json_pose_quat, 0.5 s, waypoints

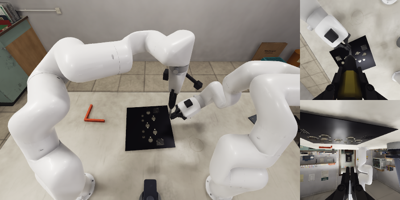R 398 -134 125, -32 87 -36, -94 -34 0, 2. L 389 -110 317, 1 -1 -100, -94 34 -1, 33. Camera -82 0 806, 66 0 -75, 0 -100 0
{"right": {"position": [0.398, -0.134, 0.125], "rotation": [0.322, -0.676, 0.474, 0.463], "gripper": 0.002}, "left": {"position": [0.389, -0.110, 0.317], "rotation": [0.001, 0.573, -0.819, 0.005], "gripper": 0.033}}

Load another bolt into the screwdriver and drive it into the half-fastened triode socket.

{"right": {"position": [0.399, -0.137, 0.123], "gripper": 0.016}, "left": {"position": [0.389, -0.111, 0.318], "gripper": 0.000}}
